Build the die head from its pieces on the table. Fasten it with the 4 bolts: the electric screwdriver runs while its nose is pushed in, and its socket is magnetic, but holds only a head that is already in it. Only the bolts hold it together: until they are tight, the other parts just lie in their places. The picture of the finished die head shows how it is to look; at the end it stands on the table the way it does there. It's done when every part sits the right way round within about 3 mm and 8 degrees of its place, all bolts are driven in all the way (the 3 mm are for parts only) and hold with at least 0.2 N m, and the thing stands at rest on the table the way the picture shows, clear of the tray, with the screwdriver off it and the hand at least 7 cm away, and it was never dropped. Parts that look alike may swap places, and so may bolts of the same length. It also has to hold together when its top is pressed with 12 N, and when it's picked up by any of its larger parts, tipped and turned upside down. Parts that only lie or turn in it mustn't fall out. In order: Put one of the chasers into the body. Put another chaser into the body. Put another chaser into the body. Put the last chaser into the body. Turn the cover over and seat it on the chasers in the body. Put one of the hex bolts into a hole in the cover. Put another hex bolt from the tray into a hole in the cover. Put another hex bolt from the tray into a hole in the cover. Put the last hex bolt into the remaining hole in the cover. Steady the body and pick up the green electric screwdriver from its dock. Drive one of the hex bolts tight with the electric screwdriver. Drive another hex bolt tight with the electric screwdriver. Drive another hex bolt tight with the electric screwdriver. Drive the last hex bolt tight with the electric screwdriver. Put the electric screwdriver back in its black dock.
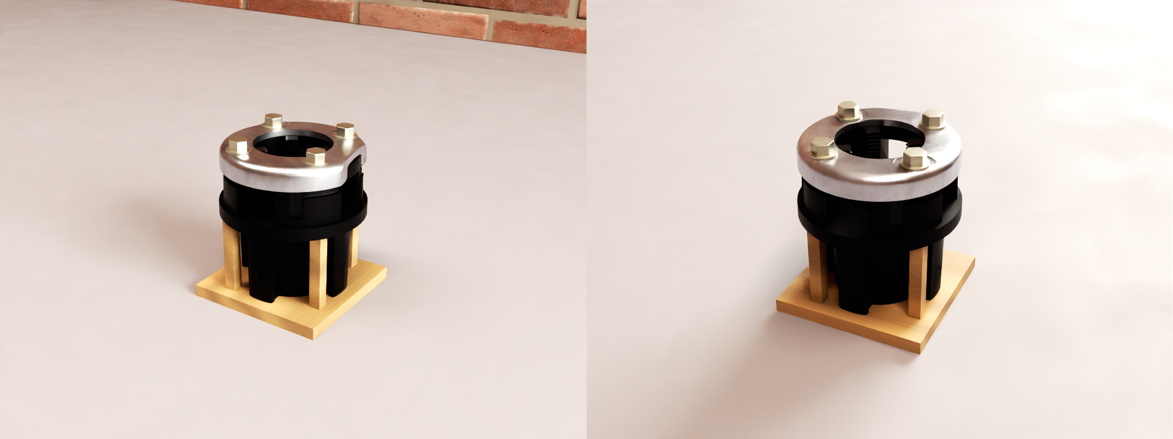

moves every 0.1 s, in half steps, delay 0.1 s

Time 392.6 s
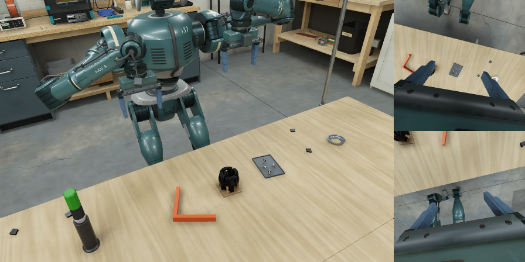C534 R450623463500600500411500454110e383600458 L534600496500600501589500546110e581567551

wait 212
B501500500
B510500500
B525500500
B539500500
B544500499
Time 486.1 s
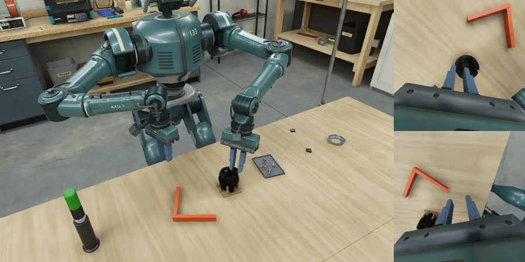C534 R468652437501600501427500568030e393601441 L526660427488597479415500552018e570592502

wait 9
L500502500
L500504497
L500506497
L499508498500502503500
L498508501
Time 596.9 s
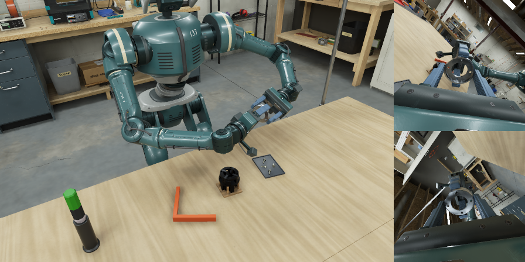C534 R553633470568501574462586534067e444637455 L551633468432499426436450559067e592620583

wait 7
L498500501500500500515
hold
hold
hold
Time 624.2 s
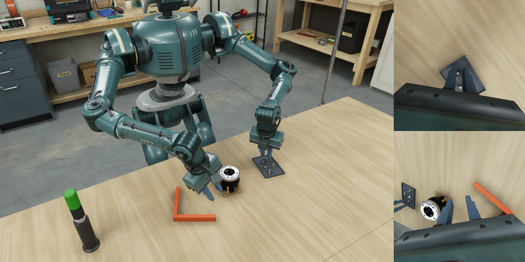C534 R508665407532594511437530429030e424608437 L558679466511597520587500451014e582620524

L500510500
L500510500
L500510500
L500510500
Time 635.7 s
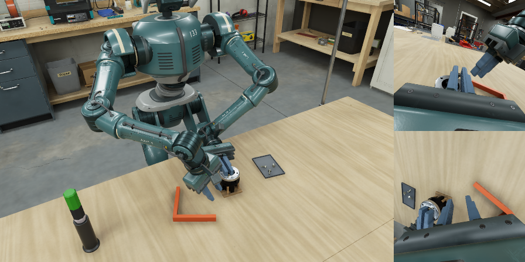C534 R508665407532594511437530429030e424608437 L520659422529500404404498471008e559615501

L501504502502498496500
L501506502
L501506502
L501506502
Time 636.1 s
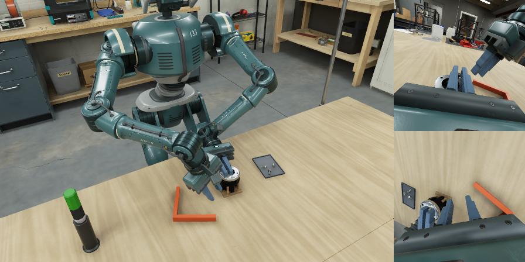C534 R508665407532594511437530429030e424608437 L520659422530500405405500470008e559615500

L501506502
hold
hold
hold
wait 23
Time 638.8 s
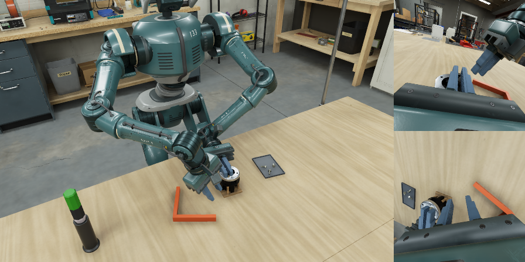C534 R508665407532594511437530429030e424608437 L520660422530500405405500470008e558616501

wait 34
L503504500500500500515
L503504500500500500507
hold
hold
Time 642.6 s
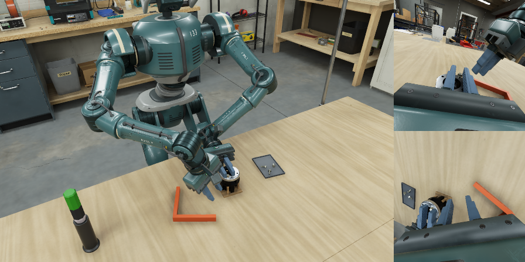C534 R508665407532594511437530429030e424608437 L520660423530499405405500470015e559616501

L498498501
L498482501501500502500
L501464502502500506515
L511460504508498527500
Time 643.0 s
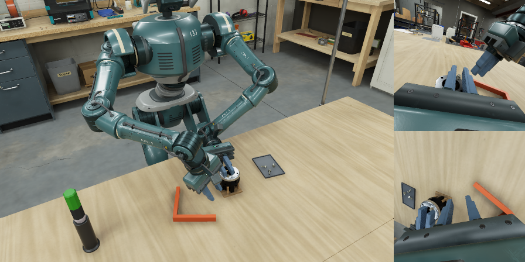C534 R508665407532594511437530429030e424608437 L520657423530501405405499470020e560614501

L522470508514496550500
L531482514519490567500
L533488517521486572500e555486538
L535494519519480574500
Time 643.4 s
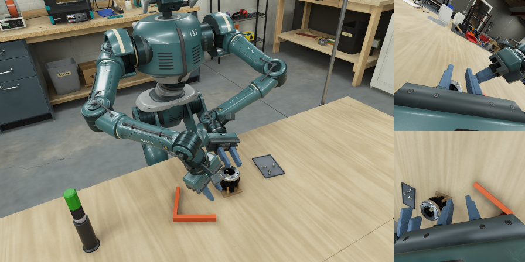C534 R508665407532594511437530429030e424608437 L526652426530526408415463462030e571610507

L536496520521474572500
L536504520521470570500
L536506520521466567500
L536512523523462563500e521502527
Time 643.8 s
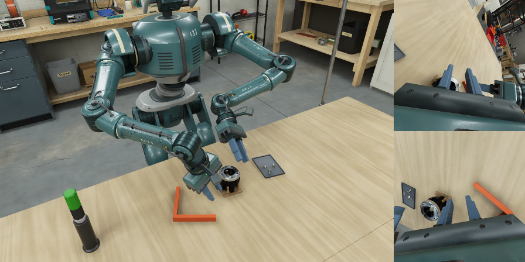C534 R508665407532594511437530429030e424608437 L532652429528551419447438442030e578610513

L537514525525456562500
L538516526525452559500
L539518528526448553500
L538518526527446548500
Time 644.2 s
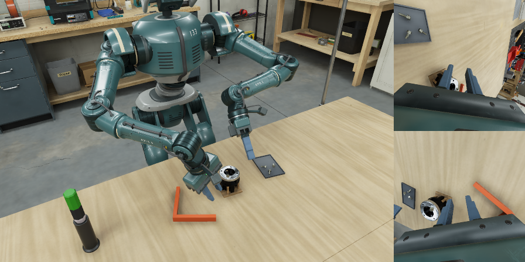C534 R508665407532594511437530429030e424608437 L540655435523576439498437422030e582612519

L538518526528442546500
L535518526529438541500
L535522526530436535500
L531524524530436530500
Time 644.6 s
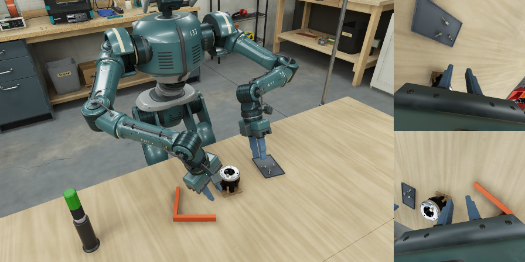C534 R508665407532594511437530429030e424608437 L547658440517592466550462422030e582614520

L530526525532434525500e487504483
L528528526534432521500
L527528525535432516500
L526528523537432509500
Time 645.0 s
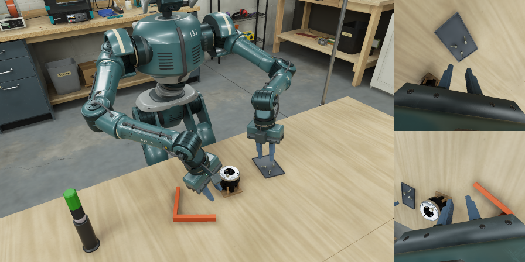C534 R508665407532594511437530429030e424608437 L554665446508600500590493457030e578616516

L523530523536438505500
L518536517527454502500
L512540509517470499500
L505534504
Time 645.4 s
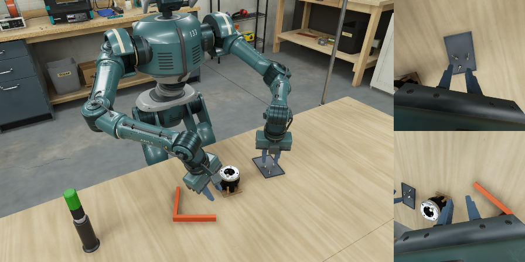C534 R508665407532594511437530429030e424608437 L558672449502598522600501490030e572618511

L501526502
L500514500
hold
L499500498
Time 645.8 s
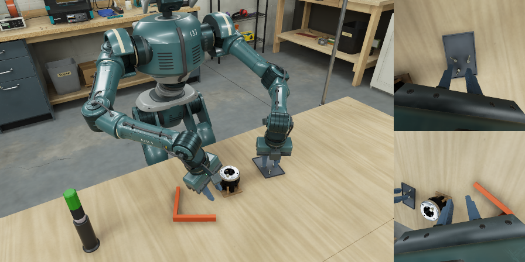C534 R508665407532594511437530429030e424608437 L558675449502597523600500491030e571619511

hold
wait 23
L500500500500500500487
L500502500500502500500
L500504497500506500500
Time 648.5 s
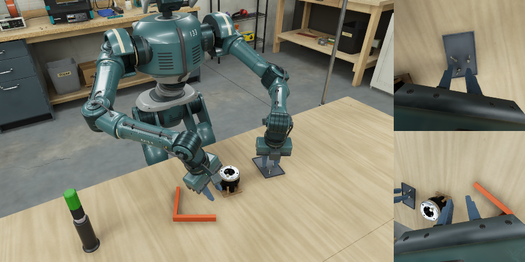C534 R508665407532594511437530429030e424608437 L558675449502597523600500491025e571619511

L500508497500514500500
L502508496500520500500
L502510496500520500500
L502510496500516500500
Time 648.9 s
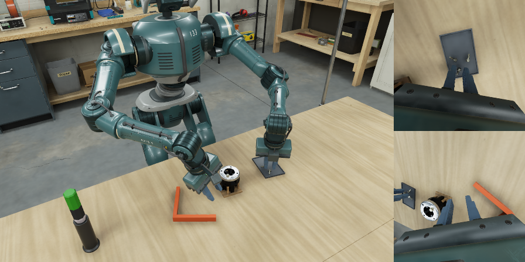C534 R508665407532594511437530429030e424608437 L558677449504597522598500482017e570619510

L502512499500510500500
L502510499
L500510500
L500510500
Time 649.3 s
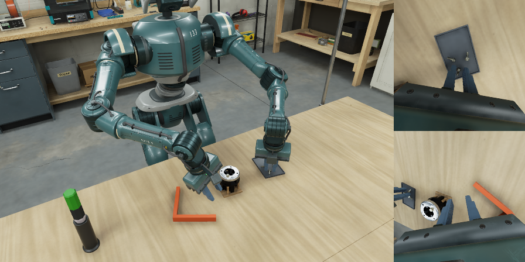C534 R508665407532594511437530429030e424608437 L558679448506597522597500474017e569620510

L501510502
L501508502
L500508500
L500508500
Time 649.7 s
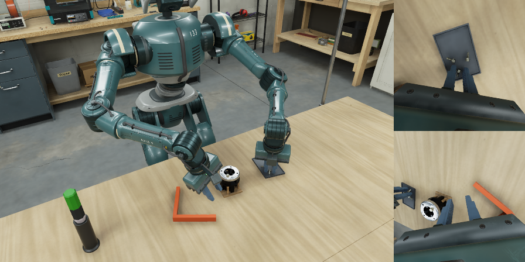C534 R508665407532594511437530429030e424608437 L558681448506597522597500474017e569621510

L500508500
L500500500
hold
hold
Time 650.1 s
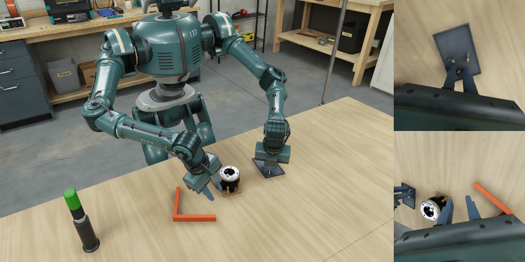C534 R508665407532594511437530429030e424608437 L558681448506597522597500474017e569621510

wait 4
L501500502
L501498504
L502498506
L501498507
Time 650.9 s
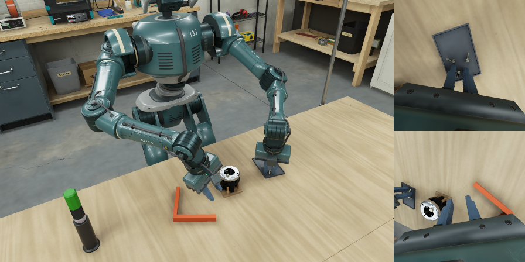C534 R508665407532594511437530429030e424608437 L559681449506597522597500474017e570621511

L501500507
L501500507
L502500506
hold
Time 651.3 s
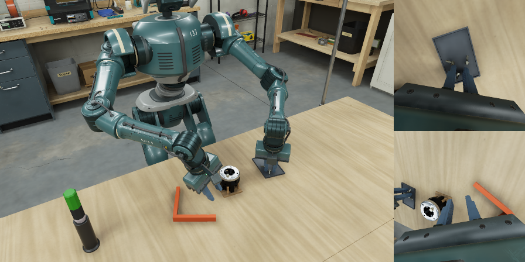C534 R508665407532594511437530429030e424608437 L559681450506597522597500474017e571621512

hold
L500500500500500500493
hold
hold
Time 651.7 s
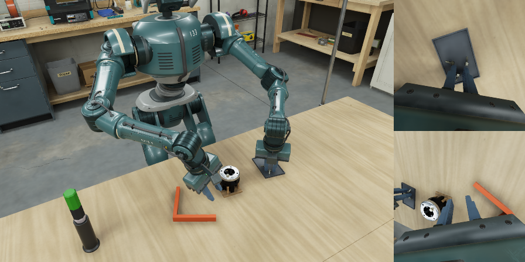C534 R508665407532594511437530429030e424608437 L559681450506597522597500474010e571621512

hold
hold
L499500498
L499500496
L499498496
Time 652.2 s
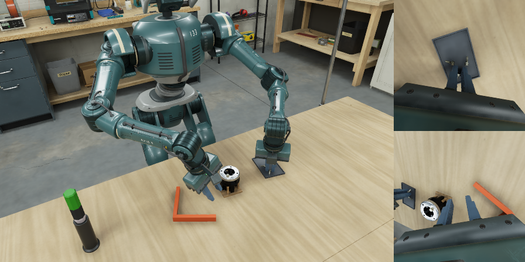C534 R508665407532594511437530429030e424608437 L559681450506597522597500474010e571621512

hold
hold
L499500498500500500490
hold
L500500500
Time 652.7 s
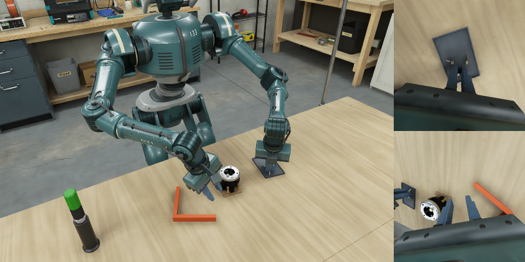C534 R508665407532594511437530429030e424608437 L559681450506597522597500474008e570621512

hold
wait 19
L500492500
L500476500
L499460496496508498500
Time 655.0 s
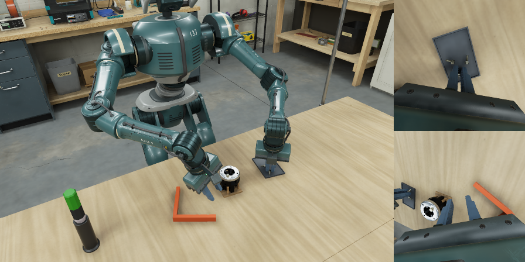C534 R508665407532594511437530429030e424608437 L559680450506597522597500474008e571620512

L493452491486520498500
L487456487476536498500
L482464481466552496500
L479470476461562489500
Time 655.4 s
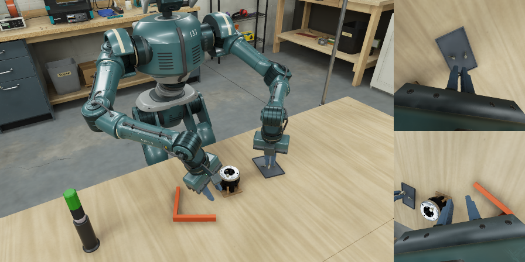C534 R508665407532594511437530429030e424608437 L557670448510599508590494457008e577618516

L474472477459564483500
L473470478461562479500
L473468478464560473500
L474466477464558467500
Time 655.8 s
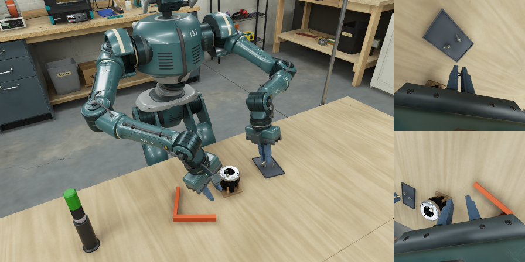C534 R508665407532594511437530429030e424608437 L553665444517596477565471429008e581618521

L474468477465556464500e518484517
L473468478465556459500
L473470478466552453500
L470476478468546449500
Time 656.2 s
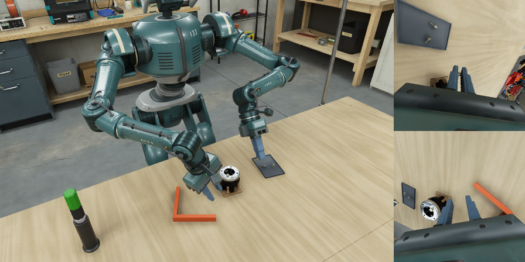C534 R508665407532594511437530429030e424608437 L547658439524580445520440423008e585615525

L469478476468542446500
L466480476469540440500
L466482479469536438500
L464484480470530435500
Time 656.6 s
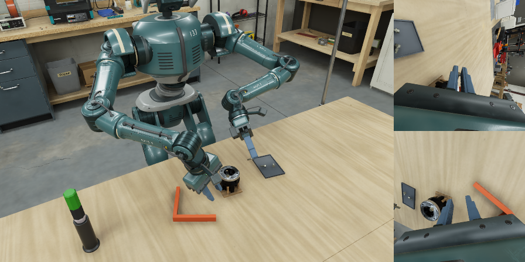C534 R508665407532594511437530429030e424608437 L540654434529549418464426443008e583616523

L464486480470524432500
L462488481470518432500e465508461
L465490484473512435500
L472500486478508449500
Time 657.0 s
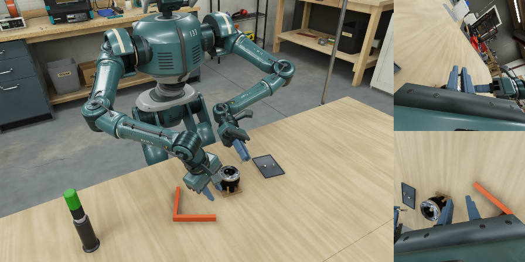C534 R508665407532594511437530429030e424608437 L533651430531515406424445466008e576617515

L481520492485504468500
L491530495492502483500
L497528500
L500518500
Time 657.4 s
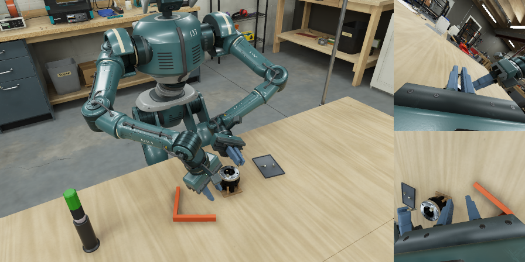C534 R508665407532594511437530429030e424608437 L529655428529499404412460473008e571621513

hold
hold
hold
hold
hold
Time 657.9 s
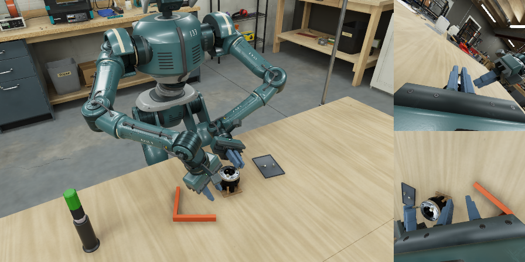C534 R508665407532594511437530429030e424608437 L529656428529500404413460473008e571622513

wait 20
L500502500
L498502501
L498504501500498500500
L498506501
L500506500
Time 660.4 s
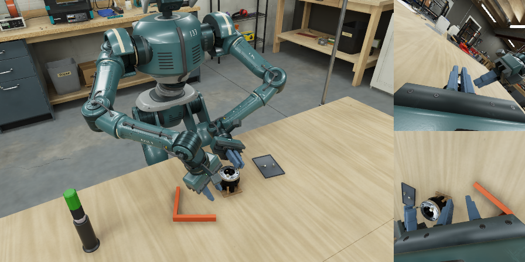C534 R508665407532594511437530429030e424608437 L529657428530500405413460473008e571623513

L501506502
L502504503
L504504502
hold
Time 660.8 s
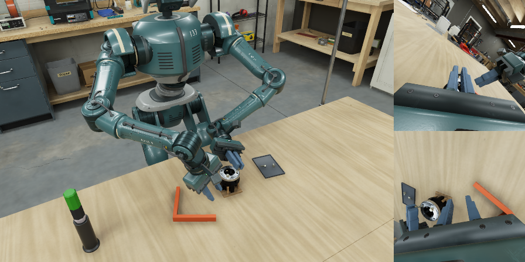C534 R508665407532594511437530429030e424608437 L529658428530500405413460472008e571623513

L503502500
L503502500
L501502502502500496500
L498502501505500486500
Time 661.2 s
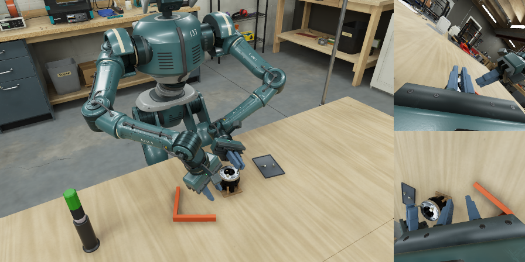C534 R508665407532594511437530429030e424608437 L530658429530500405413460472008e571623513

L497502500507500479500e495488486
L496502498509500475500
L496502498510500474500
L496500498507500477500
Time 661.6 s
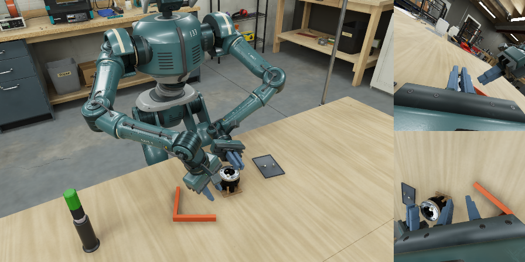C534 R508665407532594511437530429030e424608437 L529658428530500405408475471008e570621511

L497500500505500481500
L497500500505500481500
L496500498507500482500
L496500498505498484500
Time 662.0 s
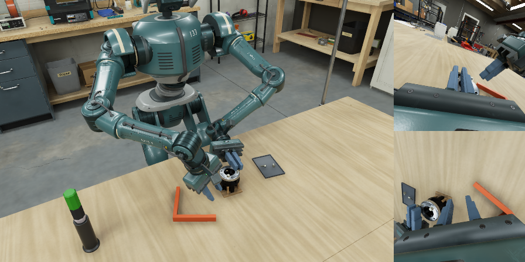C534 R508665407532594511437530429030e424608437 L528658428530500405405490470008e569620509

L496500498503500485500
L497504500504500489500
L497506500
L500506500500500497500
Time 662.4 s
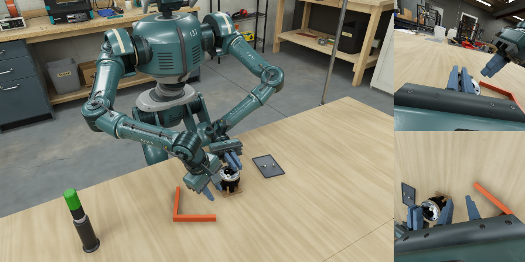C534 R508665407532594511437530429030e424608437 L528659428530500405405500470008e568619508

L500506500
L500506500500500500500
hold
hold
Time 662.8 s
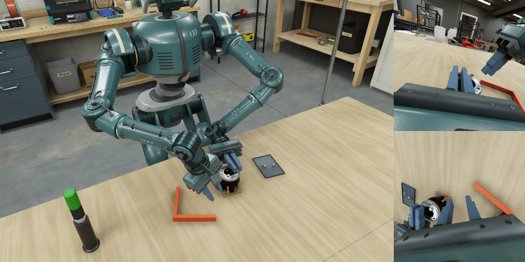C534 R508665407532594511437530429030e424608437 L528660428530499405405501470008e567620508

hold
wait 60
L500502500500500500515
L500502500500500500507
hold
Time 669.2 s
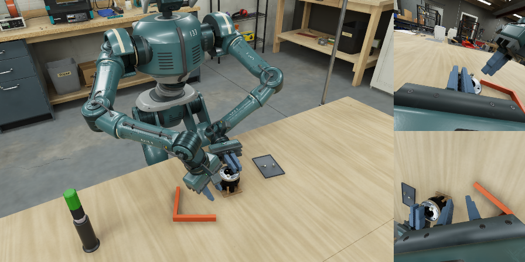C534 R508665407532594511437530429030e424608437 L528660428530499405405501470016e567620508

L500486500
L500468500501500502515
L516464508513498513500e531466507
L533476520527494532500
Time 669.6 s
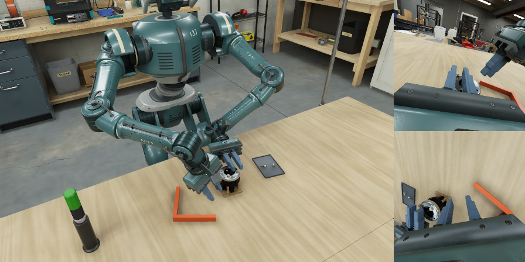C534 R508665407532594511437530429030e424608437 L528657428530500405405500470018e568618508

L548488529538488546500
L553498535545484551500
L552506538548480552500e552458544
L551512539549474550500
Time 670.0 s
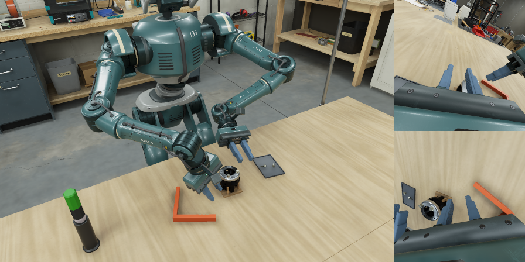C534 R508665407532594511437530429030e424609437 L538654435532538413412480458030e583608518

L549520540550470548500
L546528540549466543500
L545534541549462540500
L543538543550458535500
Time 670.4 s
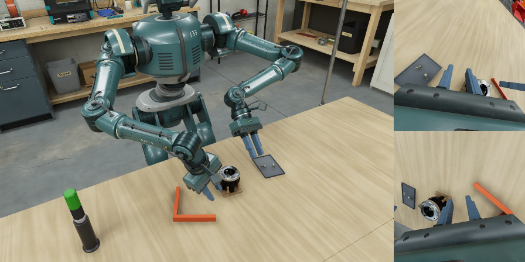C534 R508665407532594511437530429030e424609437 L548659443530575441433472431030e587604523

L542542544552456531500
L538544546551456526500
L532544538543462520500
L524546527530472512500
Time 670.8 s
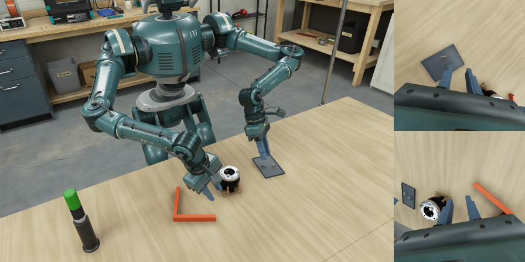C534 R508665407532594511437530429030e424609437 L555666451525594476459488409030e587604523

L512542516516484505500
L505532506e492506493
L502520499
L500508497500500500500
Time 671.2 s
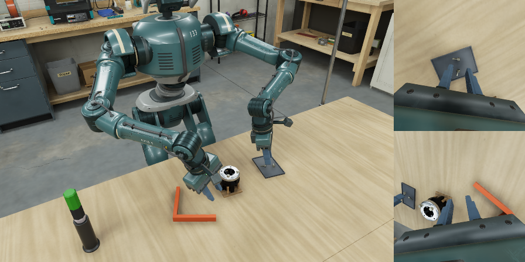C534 R508665407532594511437530429030e424608437 L558675455522597494473500404030e585607521

hold
hold
hold
hold
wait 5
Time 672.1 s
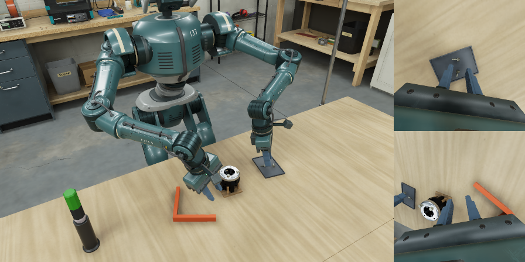C534 R508665407532594511437530429030e424608437 L558675454522597494473500404030e585607521

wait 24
L500500500500500500485
L500502500
L500506500
L501510502
L501512502
